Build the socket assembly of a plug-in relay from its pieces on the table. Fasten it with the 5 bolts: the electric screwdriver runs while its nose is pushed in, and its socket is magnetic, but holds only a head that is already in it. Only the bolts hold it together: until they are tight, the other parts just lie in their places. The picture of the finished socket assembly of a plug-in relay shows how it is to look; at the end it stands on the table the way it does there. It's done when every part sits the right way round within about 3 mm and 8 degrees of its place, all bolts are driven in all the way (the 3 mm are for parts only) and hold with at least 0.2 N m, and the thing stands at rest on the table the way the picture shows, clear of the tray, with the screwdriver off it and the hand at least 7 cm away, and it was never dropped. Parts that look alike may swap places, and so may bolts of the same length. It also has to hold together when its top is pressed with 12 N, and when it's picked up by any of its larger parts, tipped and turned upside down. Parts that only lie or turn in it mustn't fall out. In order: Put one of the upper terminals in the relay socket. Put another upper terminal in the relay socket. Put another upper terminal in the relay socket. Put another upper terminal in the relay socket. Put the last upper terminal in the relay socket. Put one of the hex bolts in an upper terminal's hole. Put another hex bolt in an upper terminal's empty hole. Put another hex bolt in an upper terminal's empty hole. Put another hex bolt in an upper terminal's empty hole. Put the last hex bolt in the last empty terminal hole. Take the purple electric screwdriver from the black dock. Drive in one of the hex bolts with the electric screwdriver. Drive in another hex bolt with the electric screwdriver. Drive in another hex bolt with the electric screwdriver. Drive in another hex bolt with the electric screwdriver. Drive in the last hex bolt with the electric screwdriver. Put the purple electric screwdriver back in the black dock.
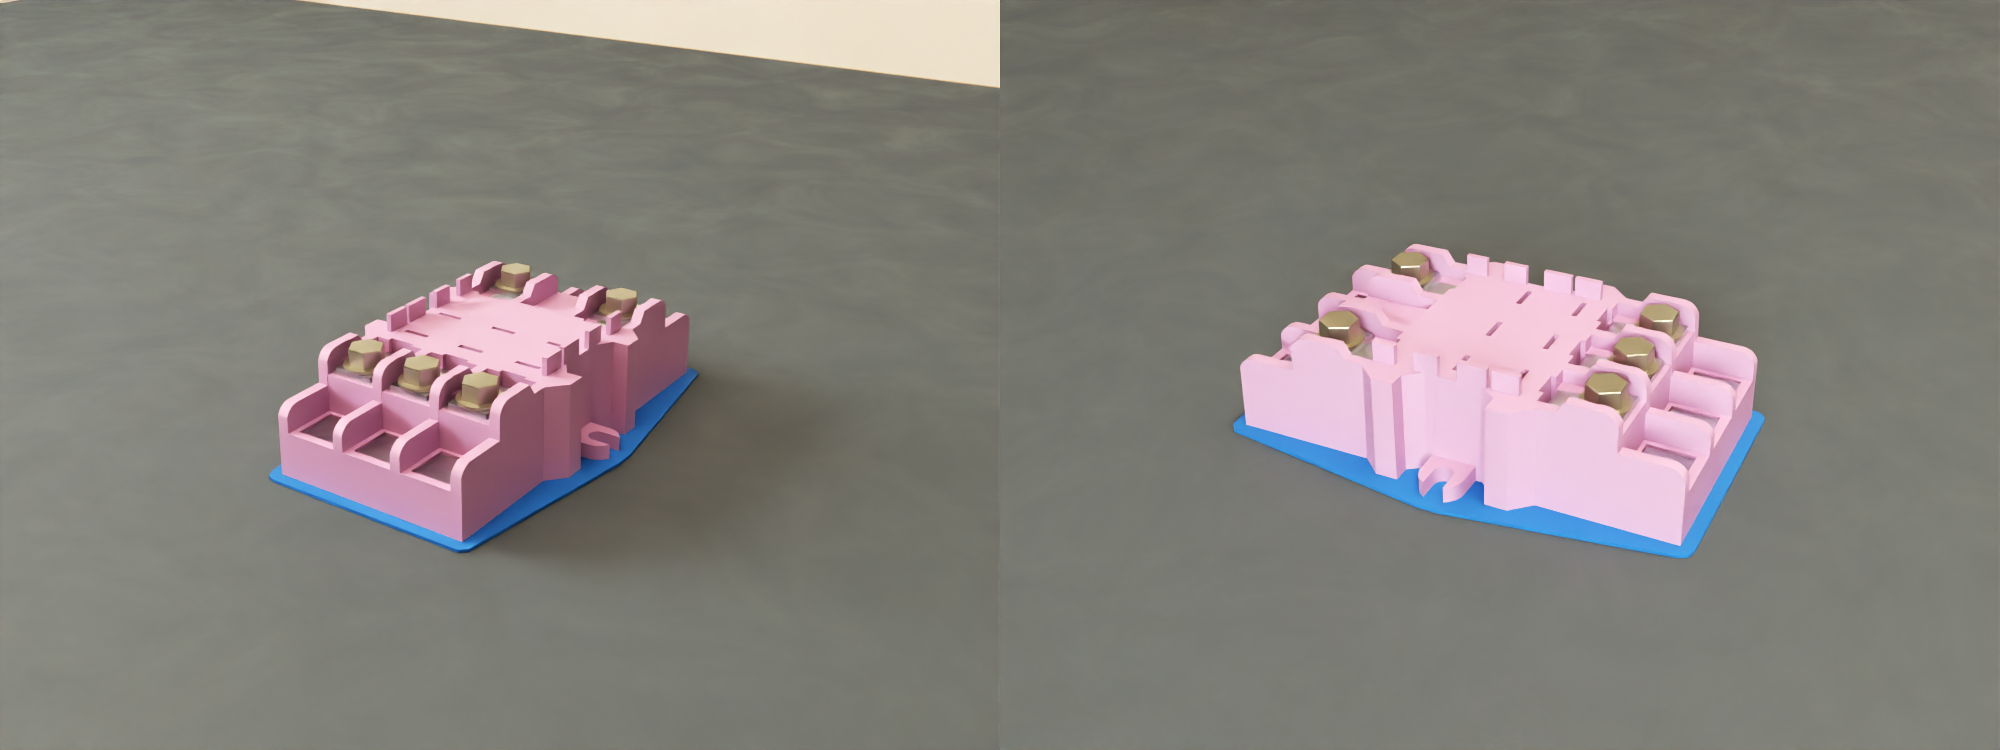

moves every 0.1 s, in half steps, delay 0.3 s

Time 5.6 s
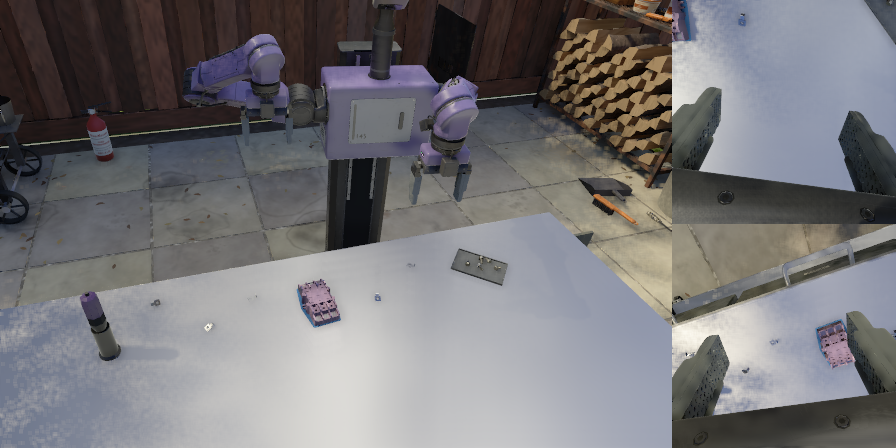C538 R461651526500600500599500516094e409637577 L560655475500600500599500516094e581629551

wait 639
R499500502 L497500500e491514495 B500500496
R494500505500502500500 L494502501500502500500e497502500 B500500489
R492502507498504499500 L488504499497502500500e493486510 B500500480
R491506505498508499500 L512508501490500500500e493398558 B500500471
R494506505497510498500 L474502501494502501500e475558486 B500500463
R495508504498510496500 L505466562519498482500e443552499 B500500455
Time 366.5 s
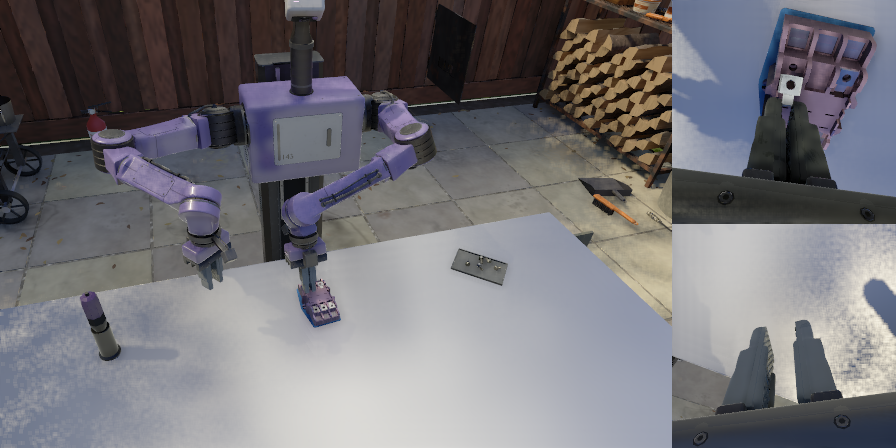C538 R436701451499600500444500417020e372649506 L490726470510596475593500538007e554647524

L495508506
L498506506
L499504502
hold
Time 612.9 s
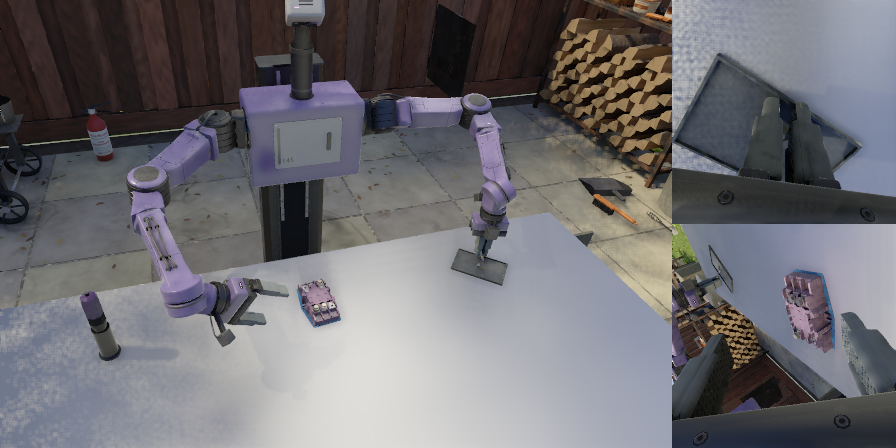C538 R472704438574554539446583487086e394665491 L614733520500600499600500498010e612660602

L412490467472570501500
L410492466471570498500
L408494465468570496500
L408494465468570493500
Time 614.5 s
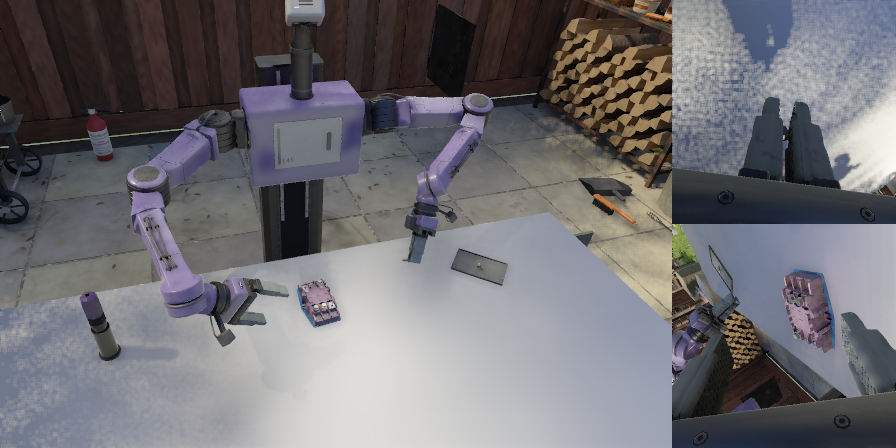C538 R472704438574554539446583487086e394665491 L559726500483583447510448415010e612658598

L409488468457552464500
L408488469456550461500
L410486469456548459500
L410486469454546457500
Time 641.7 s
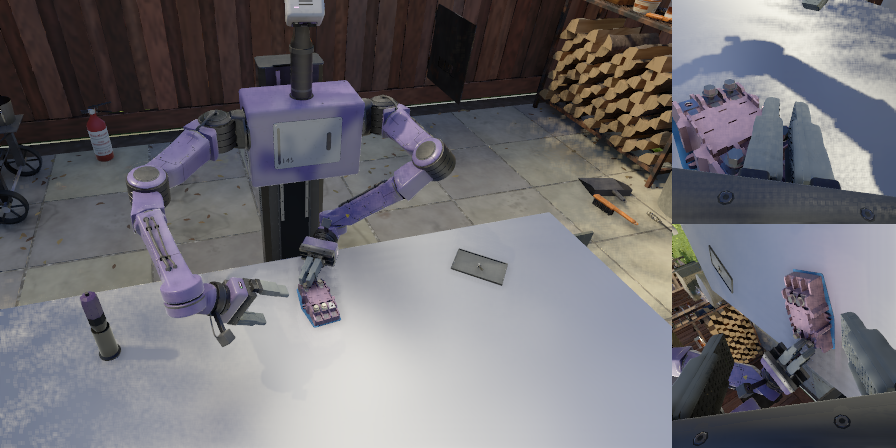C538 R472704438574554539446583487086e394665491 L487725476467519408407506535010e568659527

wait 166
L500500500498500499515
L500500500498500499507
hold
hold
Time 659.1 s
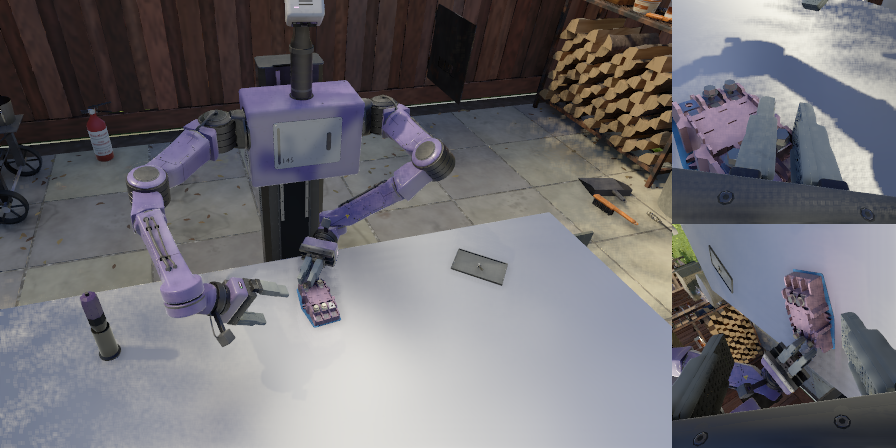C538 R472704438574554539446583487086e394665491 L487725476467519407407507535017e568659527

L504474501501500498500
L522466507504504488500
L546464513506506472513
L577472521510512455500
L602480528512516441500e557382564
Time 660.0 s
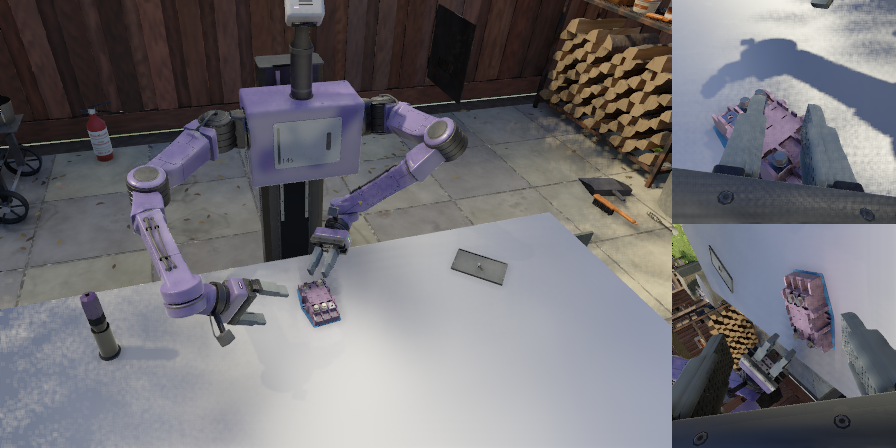C538 R472704438574554539446583487086e394665491 L497719479467529410412524541030e576645533

L630500537521536430500
L629502539521540433500
L632506541524542435500
L635508541525546438500
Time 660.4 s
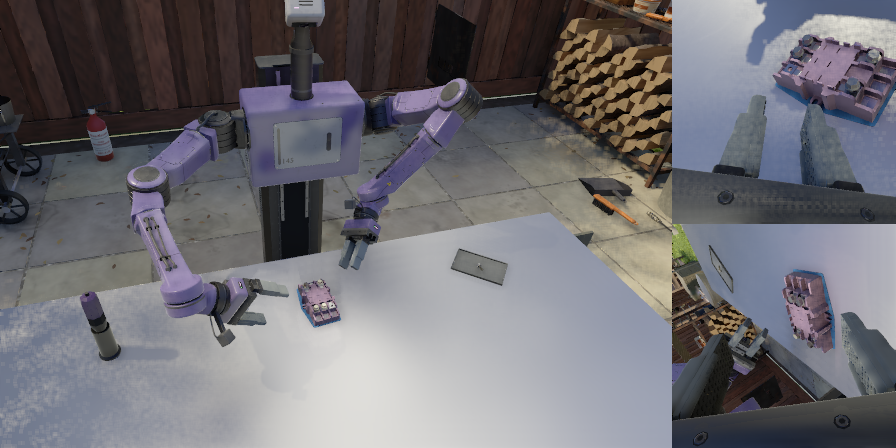C538 R472704438574554539446583487086e394665491 L518718485470551419435551556030e583625549

L639510539526548439500
L639512539527552442500
L639512539527554445500
L638512540527556448500
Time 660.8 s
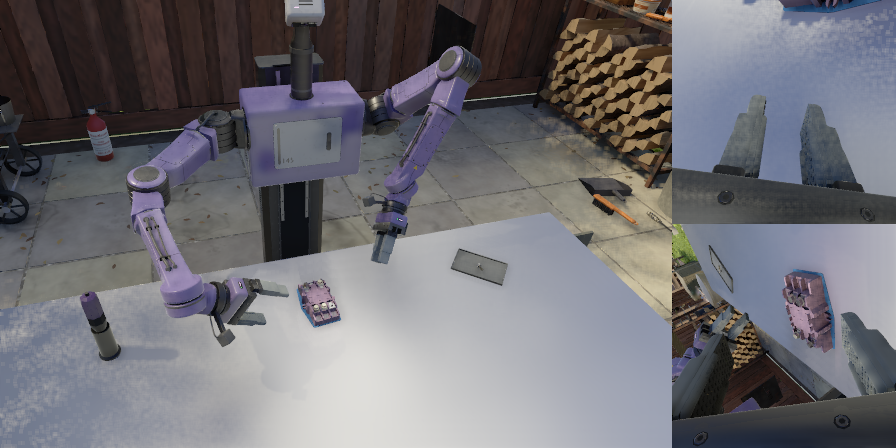C538 R472704438574554539446583487086e394665491 L539718491474569433471561574030e582610565

L638514540529558452500e520504533
L638514540530562455500
L640518542532564459500
L638520543533566460500
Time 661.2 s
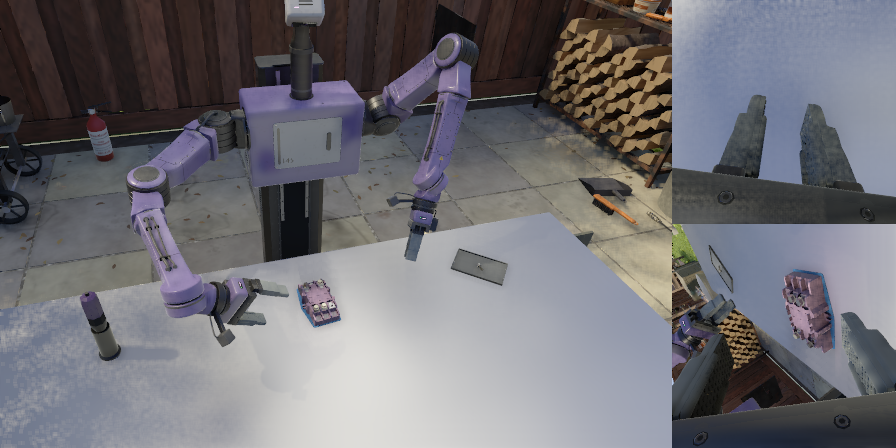C538 R472704438574554539446583487086e394665491 L560720497480585450513553584030e582606574

L637524545535566464500
L636526544536566470500
L629526539535562474500e539544489
L617524535531558479500
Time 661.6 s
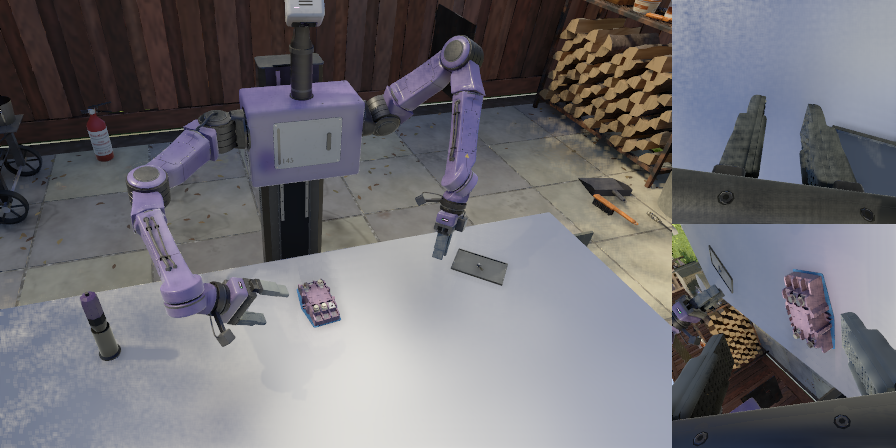C538 R472704438574554539446583487086e394665491 L582723503487595471552532579030e588610578

L590520527525546484500
L562514518519530489500
L534506508510516493500
L515502504
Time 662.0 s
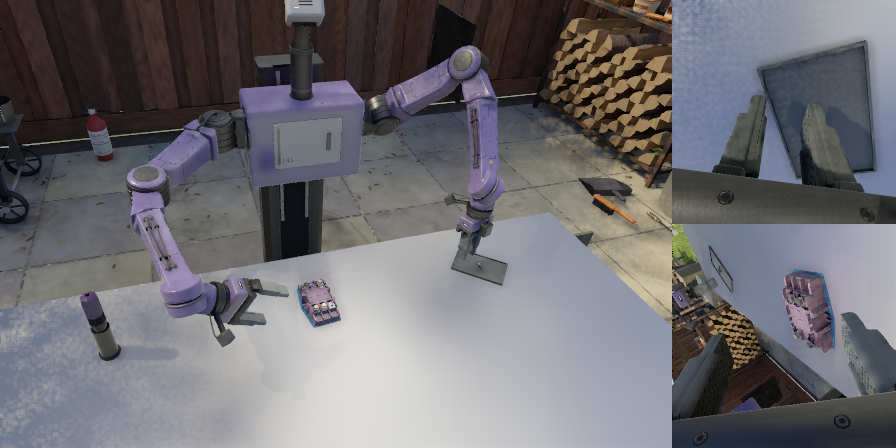C538 R472704438574554539446583487086e394665491 L602727510495600492581509559030e594617577

hold
hold
hold
hold
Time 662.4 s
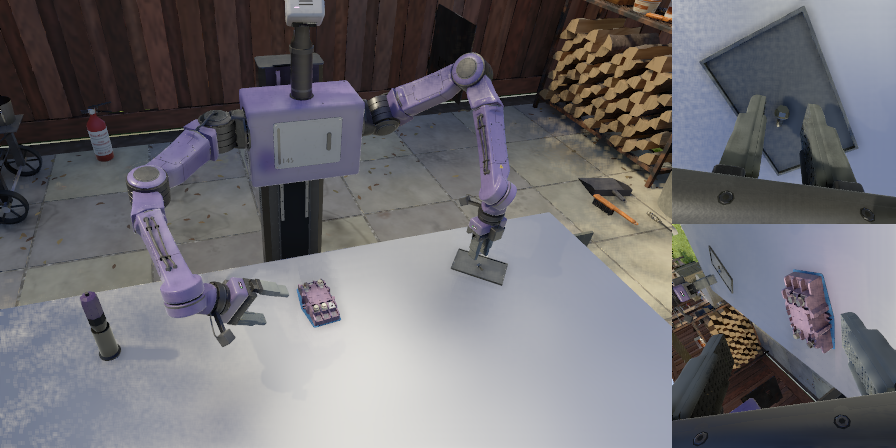C538 R472704438574554539446583487086e394665491 L610729512499600500588501547030e596619575

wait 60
L500500500500500500488
L501504498
L501510498
L501518498
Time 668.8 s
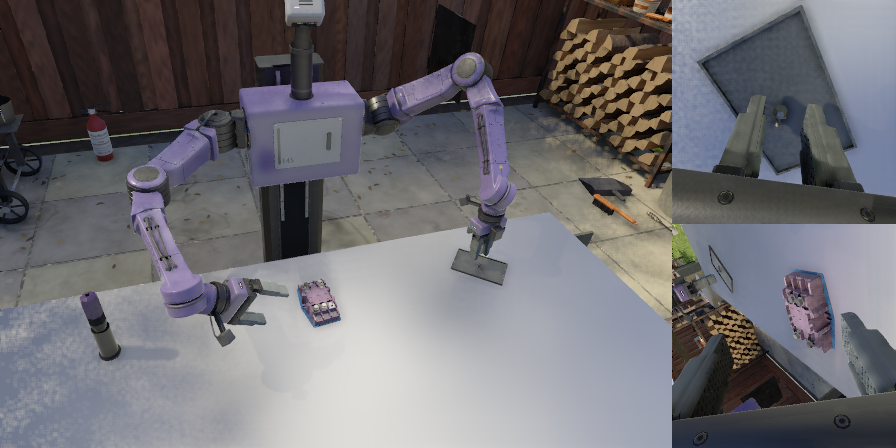C538 R472704438574554539446583487086e394665491 L610729512500600500588500547030e596619575

L501524498
L501526498
L501524498
L500522500
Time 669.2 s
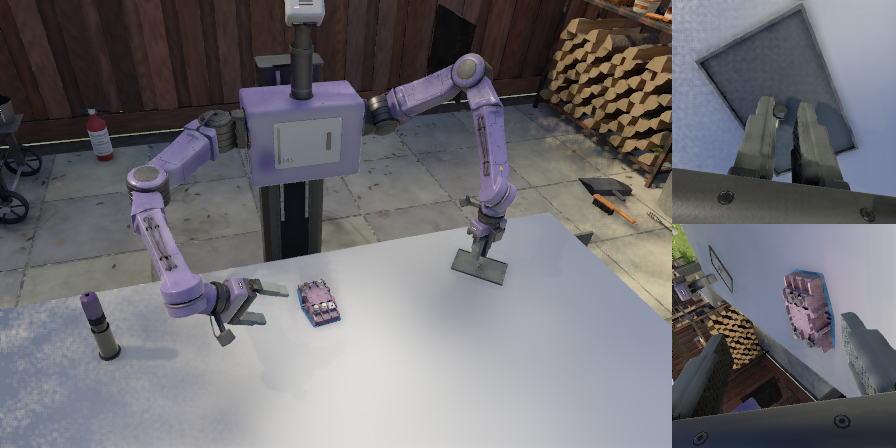C538 R472704438574554539446583487086e394665491 L610730512500600500588500547018e596620574

L500520500
L500516500
L498512499
L497506500
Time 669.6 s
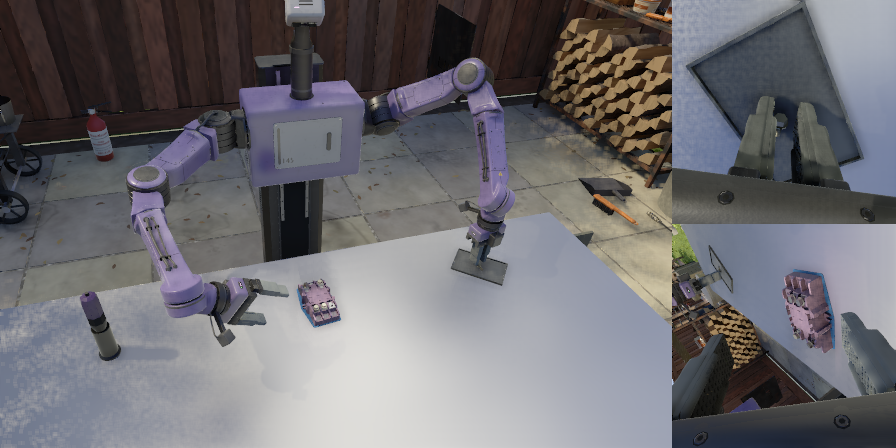C538 R472704438574554539446583487086e394665491 L611734511500600500588500547018e596622572

L496502505
hold
hold
hold
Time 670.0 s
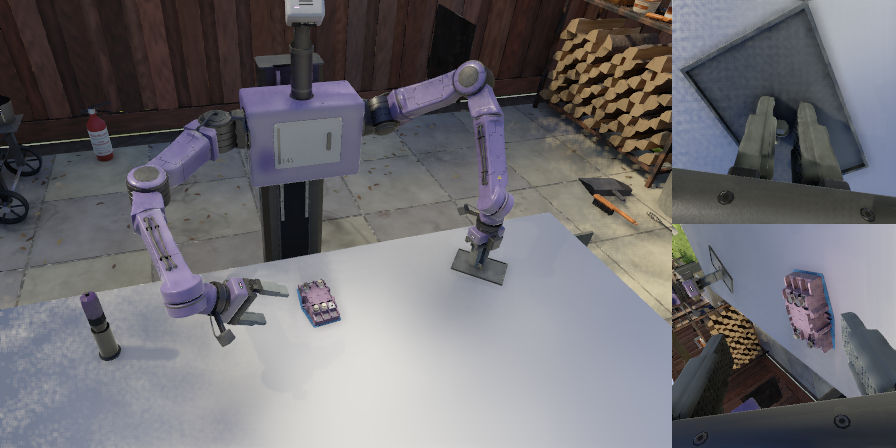C538 R472704438574554539446583487086e394665491 L610736511500600500588500547018e597623571

hold
L500500500500500500482
hold
hold
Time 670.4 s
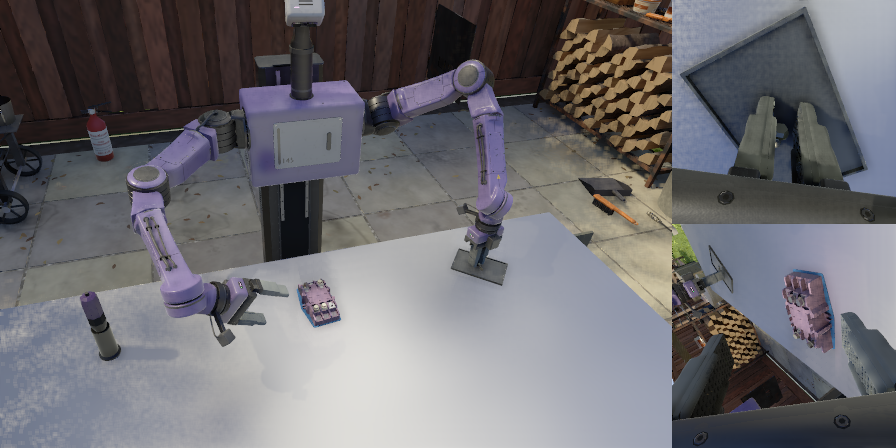C538 R472704438574554539446583487086e394665491 L610736512500600500588500547018e597623571

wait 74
L500498500
L500496500
L497490500
L492478497499498502500
L482468491498494506500e501490516
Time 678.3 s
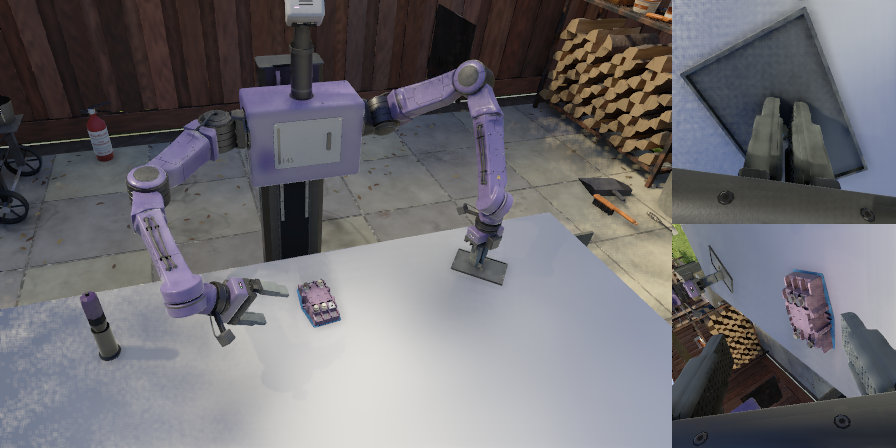C538 R472704438574554539446583487086e394665491 L610736512500600500588500547010e597623571

L456464479496484515500
L428468465493472525500
L398476452492460534500
L378482442488452541500e505512496
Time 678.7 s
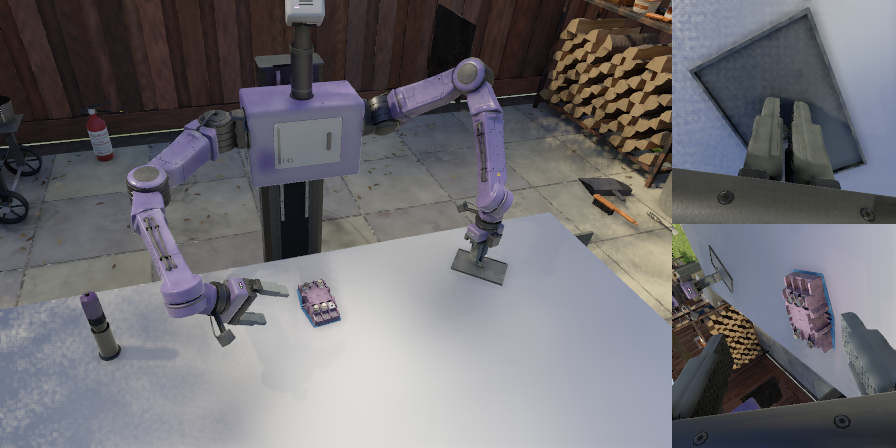C538 R472704438574554539446583487086e394665491 L609734512499600500588501548010e596621572

L366486438490448545500
L363488435492448550500
L363488432497448553500
L363486432499448554500e514536475
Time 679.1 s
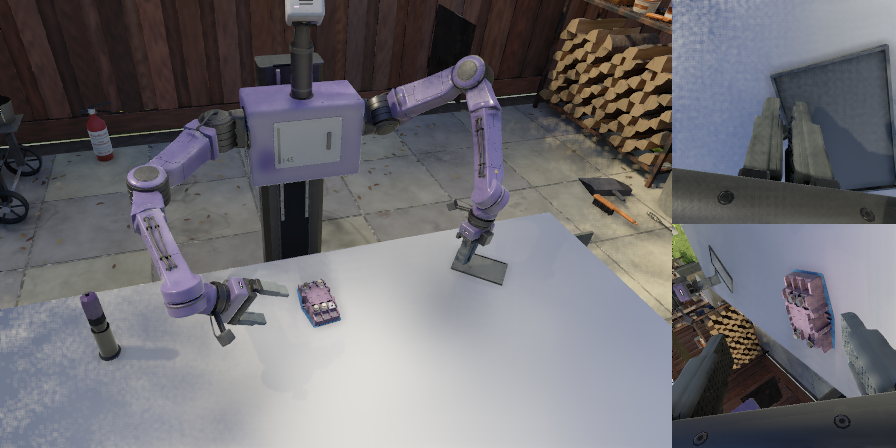C538 R472704438574554539446583487086e394665491 L595729505484599494576516563010e596621572

L362484434503450555500
L363482435505452556500
L364482438508454559500
L365482436511456559500
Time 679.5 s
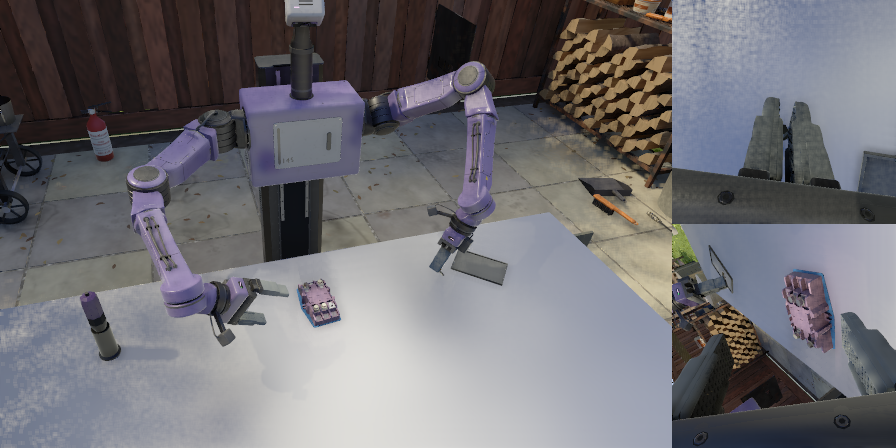C538 R472704438574554539446583487086e394665491 L573727494461591484547535581010e597624569

L365482436514458561500
L365480436517460561500
L364478438518462562500
L366478438520466563500
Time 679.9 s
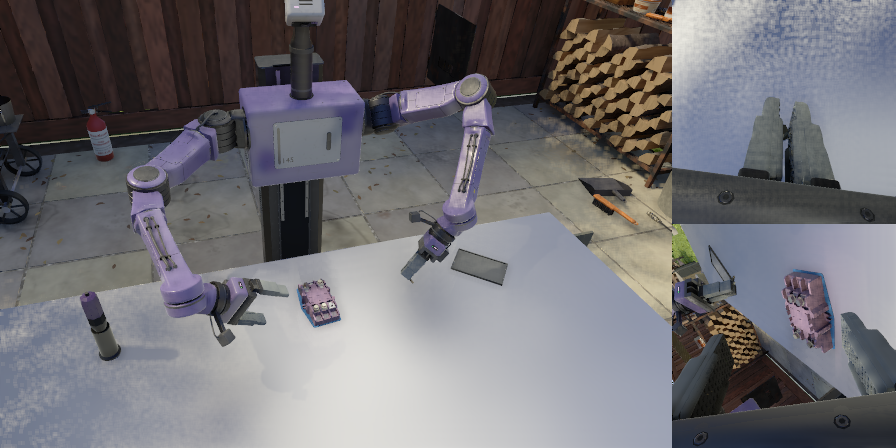C538 R472704438574554539446583487086e394665491 L551725484440576474512540591010e598631563

L368478436521470564500
L372482437521472564500
L384488441521476559500e481608453
Re500500500 L401498452519480550500
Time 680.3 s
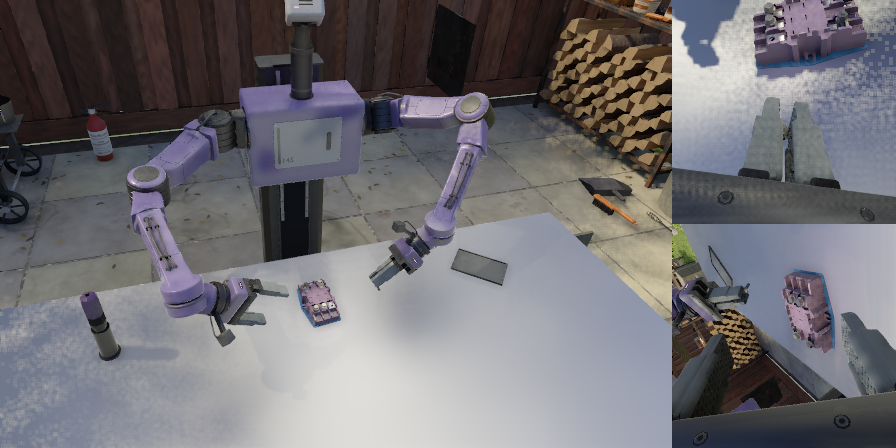C538 R472704438574554539446583487086e394665491 L528722474424556467481529594010e598641555

L431510465515488537500
L459518478509492525500
L480522490
L494518495
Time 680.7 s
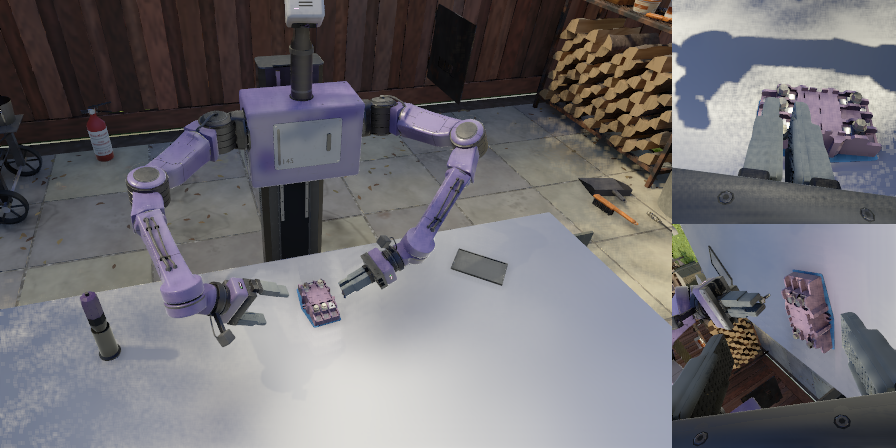C538 R472705438574554539446583487086e394666491 L508720465414534462462508592010e595657546

hold
hold
hold
hold
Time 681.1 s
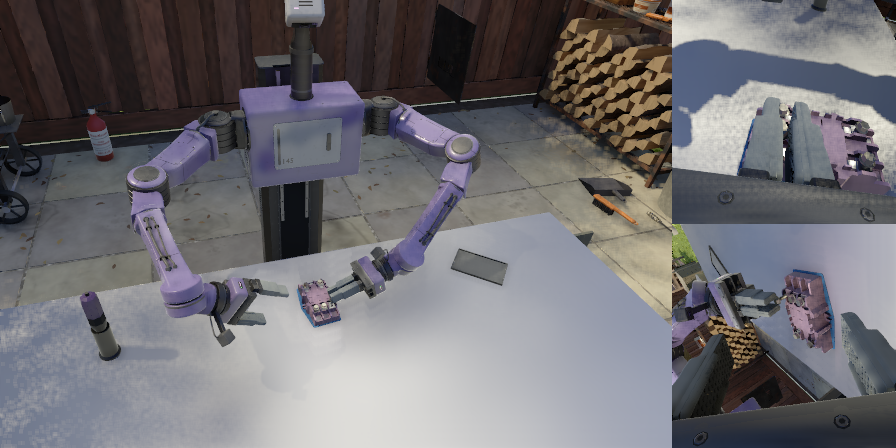C538 R472704438574554539446583487086e394665491 L503722462412526460459500591010e592665544

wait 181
L503504500
L503508500
L503512500
L502512501
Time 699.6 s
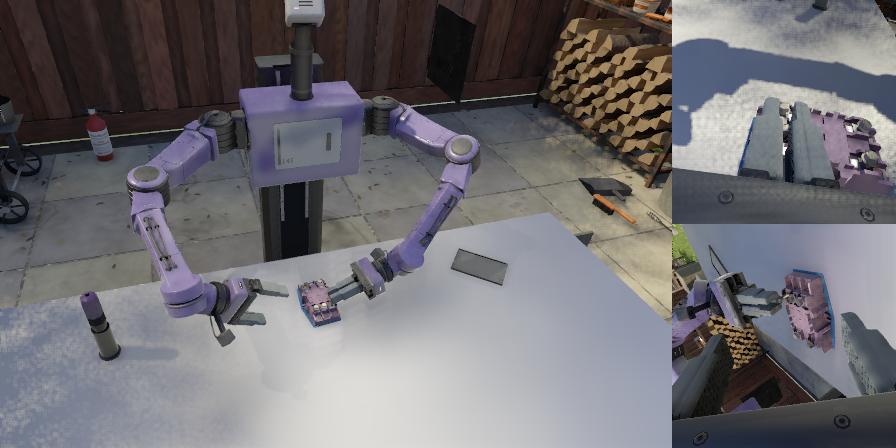C538 R472704438574554539446583487086e394665491 L503723462412526460458500591010e592665544

L499510502
L498506503
L498506503
L499506502
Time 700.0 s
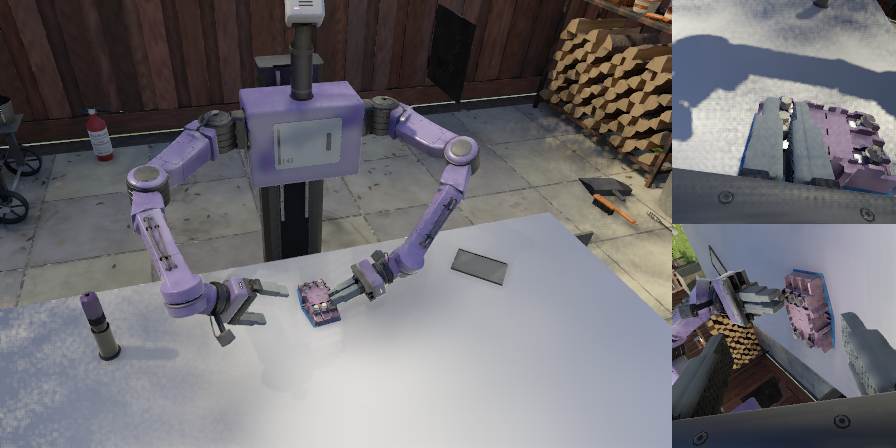C538 R472704438574554539446583487086e394665491 L503725462412526460458500591010e592666543

hold
hold
hold
hold
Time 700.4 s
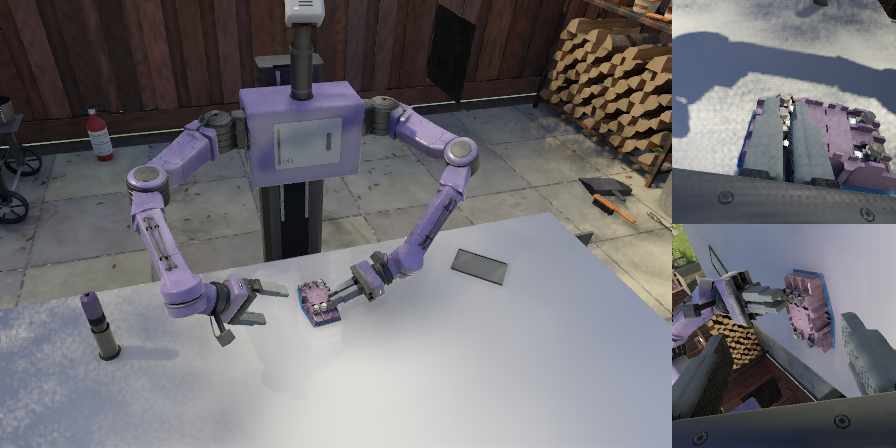C538 R472704438574554539446583487086e394665491 L503726462412526460458500591010e592667543

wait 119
L500500500500500500515
L500500500500500500507
hold
hold
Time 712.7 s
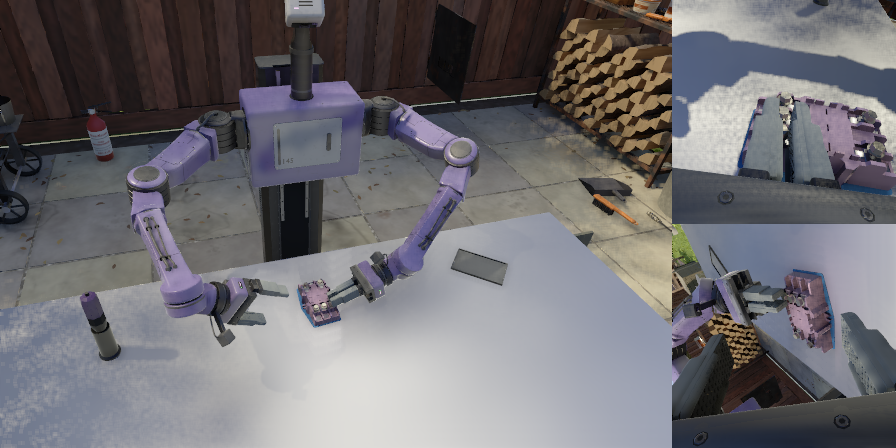C538 R472704438574554539446583487086e394665491 L503726462412526460458500591015e592667543

hold
hold
R500500500500500500474
R497496498 L500498500
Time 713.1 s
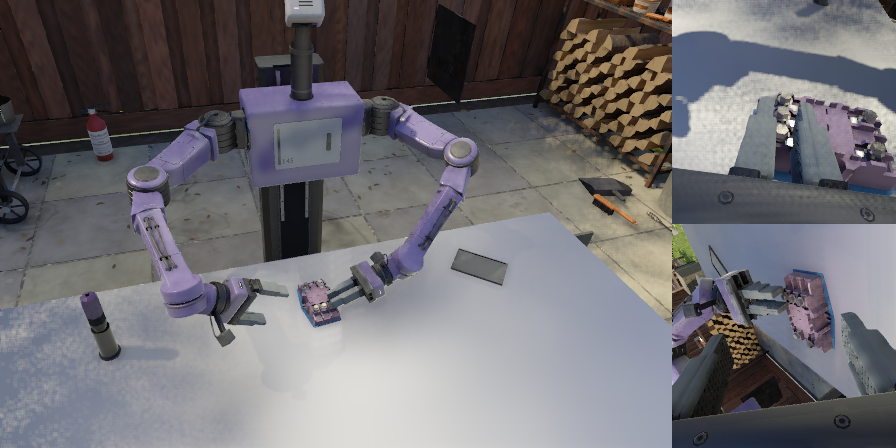C538 R472704438574554539446583487086e394665491 L503726462412526460458500591017e592667543

R492494494502502504500 L500494500
R475482483504506511500 L499486502
R458472473507512520500 L495478504500500497500
R434458457510518530500 L485474513502504494500
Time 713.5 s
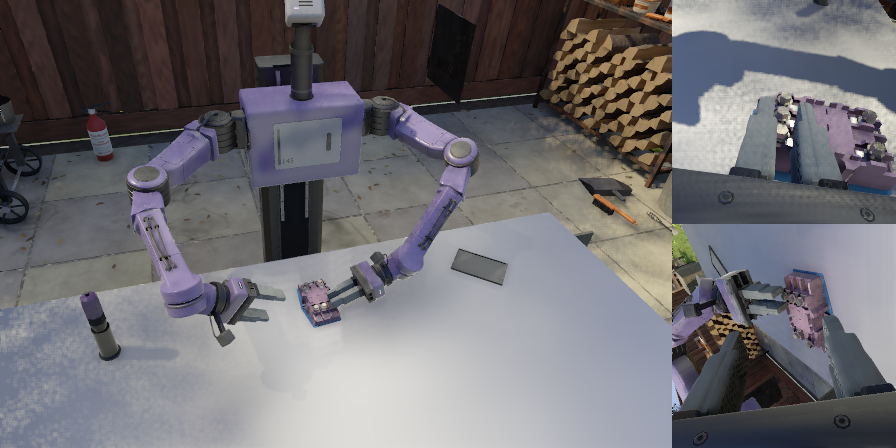C538 R472704438574554539446583487060e394665491 L503726462412526460458500591017e592667543

R417450447511522539500 L472478524505508486483
R403448443513526543500 L459494534508512483500
R394450444512530547500 L454510537509514479500
R385454449512534547500 L463524532506512482500
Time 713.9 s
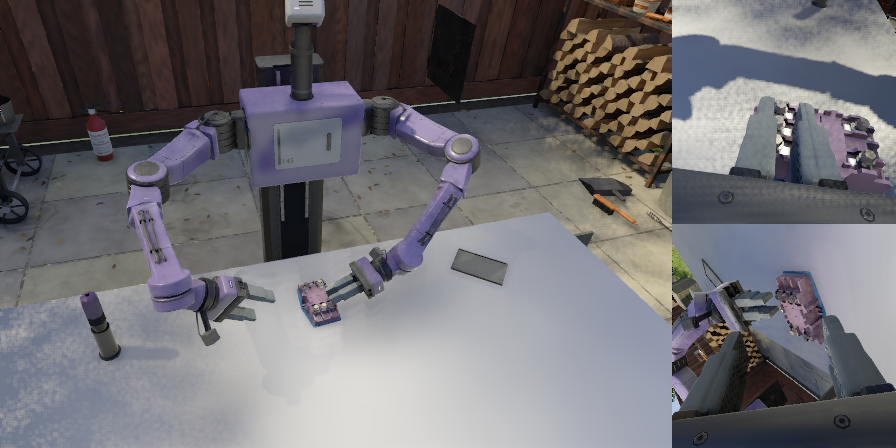C538 R465700433570561537436577494060e394661491 L502723463412528461459500591011e592665543

R381456454511538549500 L475530523505508486500
R375458462509540550500 L489528514
R372460470508542549500 L498518506
R367464479505544549500 L500510503
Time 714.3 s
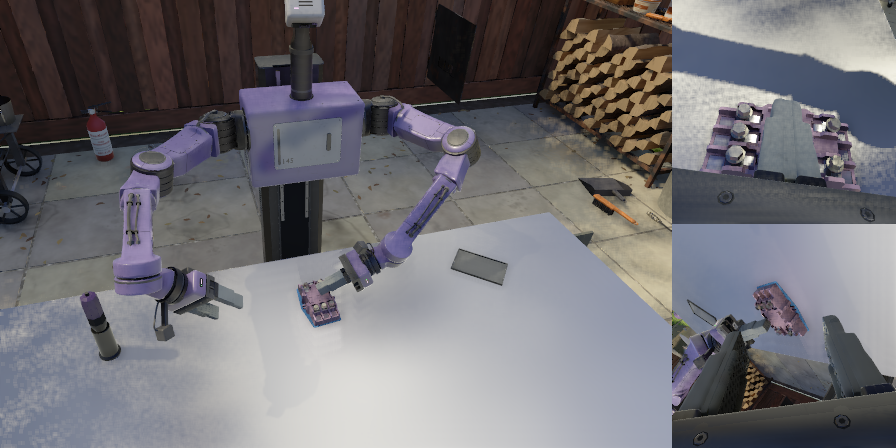C538 R448692424559575531420558511060e398654490 L495724468413539468466500594000e589657540

R366470488503546548500
R364476496502546547500
R362484505500548546500e437472532
R361490514497548543500
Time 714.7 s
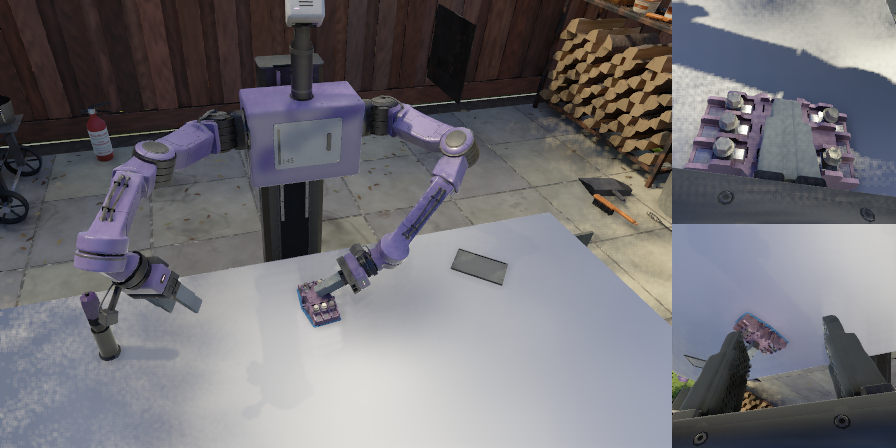C538 R427686419543588522413535534060e400648490 L495727470414541469466500594000e587657539

R360496521494548541500
R362500528492548540500
R366504533492546537500
R380508534491542531500
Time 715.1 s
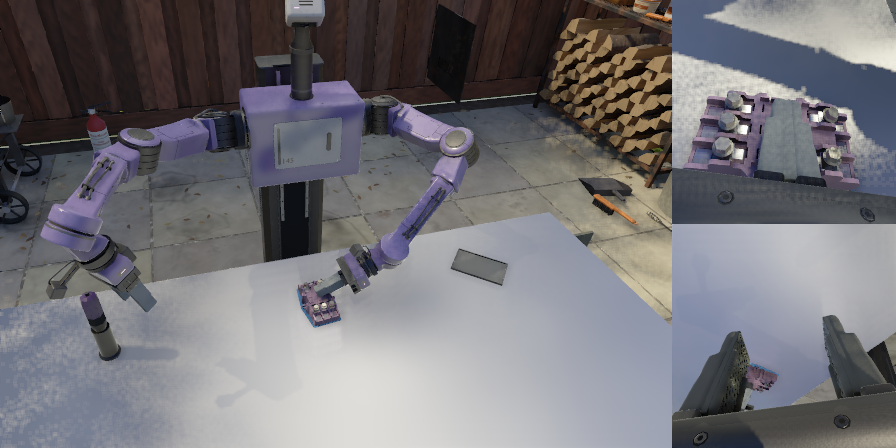C538 R405683420524596512419513557060e391643495 L494727470414541469467500594000e587657539

R398510535492536527500
R427508530493526520500
R451504521495516514500e465514529
R476500512497508508500
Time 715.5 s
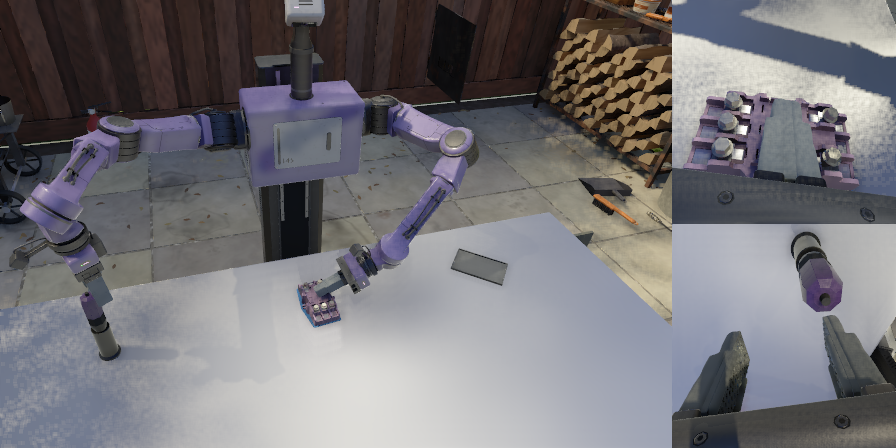C538 R383684425507600503435502576060e377641505 L494727470414541469467500594000e587657539

hold
hold
hold
R500500500
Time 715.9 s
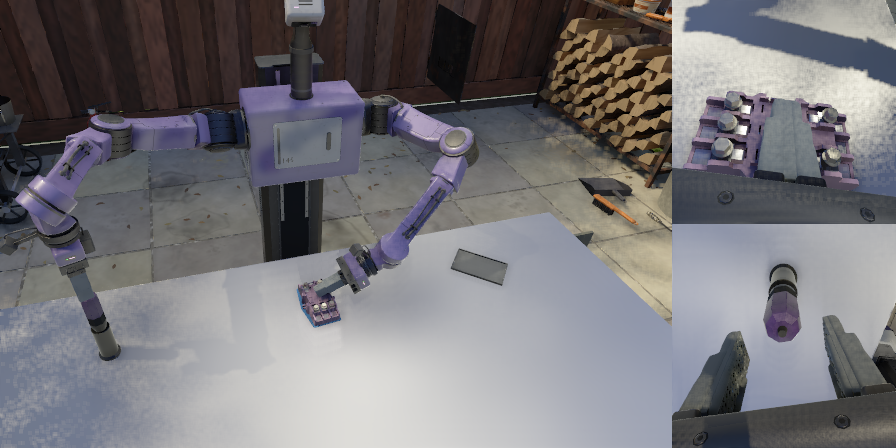C538 R375684428500600500442500582060e370642511 L494727470414541469467500594000e587657539

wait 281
R500502500
R502508501
R503516500
R506530499
R506542499
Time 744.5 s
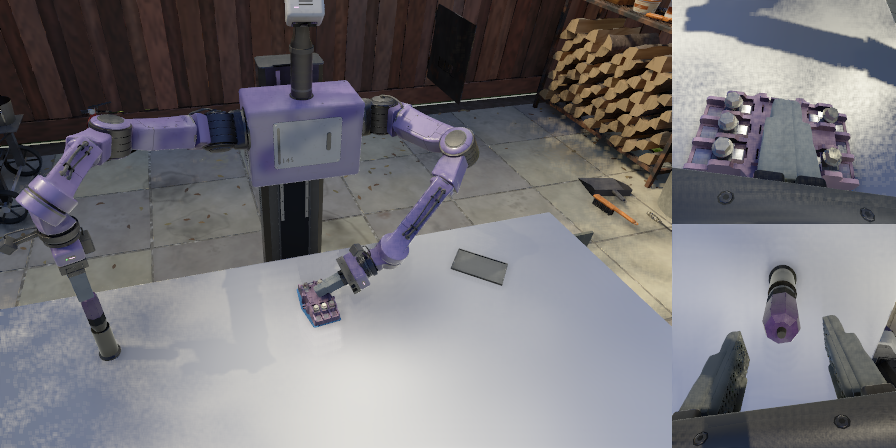C538 R375685428500600500442500582060e369643511 L494727470414541469466500594000e587657539

R504554501
R502560501
R502562501
R500562500
